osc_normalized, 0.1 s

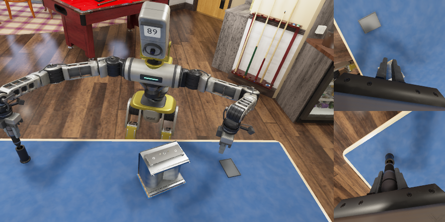R 478 -559 944, 0 0 -100, 4 100 0, 30. L 417 383 1022, 0 0 -100, 98 -20 0, 13. Base. Camera 1120 155 1759, -77 -4 -63, -14 98 11

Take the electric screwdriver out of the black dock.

[0.000, 0.003, 0.107, 0.000, 0.000, 0.000, 0.64, 0.000, 0.000, 0.000, 0.000, 0.000, 0.000, 0.76, 0.000, 0.000, 0.000]
